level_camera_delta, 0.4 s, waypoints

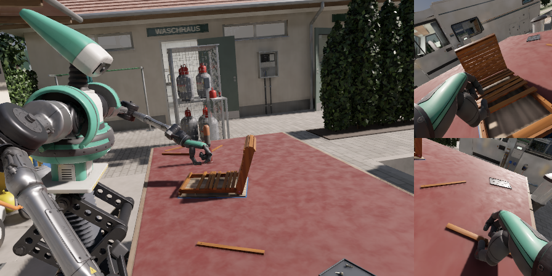R -89 465 431, -9 93 36, 97 0 25, 13, tips 17 27 106, 17 67 108, 6 44 74, -10 40 66, -22 39 59. L -51 397 1195, 20 90 -37, -94 29 19, 4, tips 18 -33 107, 19 -60 108, 6 -44 74, -10 -40 66, -22 -39 60. Base. Camera 481, -2 22 97, 100 9 0

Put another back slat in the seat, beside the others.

R500507501t500500500i500500500m500500499r500500500l500500500 L500500500500500500501t500500500i500500500m500500500r500500499l500500500 B500500500
